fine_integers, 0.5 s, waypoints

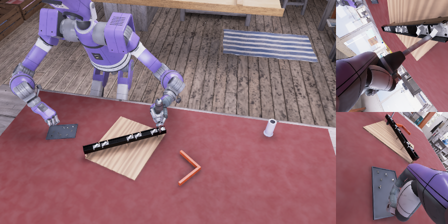R 491 -83 45, 2 -2 -100, 27 96 -2, 0, tips 18 39 106, 19 51 108, 7 45 64, -10 42 57. L 496 496 171, 91 35 -21, -32 93 17, 0, tips 37 -65 103, 20 -35 72, 5 -34 71, -9 -30 67. Base. Camera 1317 710 1082, -70 -15 -70, -21 98 -1
49080,-8307,4485,4179,30911,-319,0,1761,3887,10632,1909,5149,10813,661,4467,6437,-978,4222,5729,49580,49609,17143,-1719,17855,3877,0,3673,-6487,10252,1979,-3507,7194,546,-3432,7073,-887,-3019,6664,0,0,0

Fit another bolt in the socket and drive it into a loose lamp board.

48920,-5921,8176,-102,27296,-83,0,1777,4308,10433,1986,4754,10576,660,4468,6426,-974,4142,5788,48317,46791,18077,-364,16249,5560,0,3383,-7277,9672,2174,-4315,5399,551,-4224,5601,-931,-4218,4966,-3,-7,0
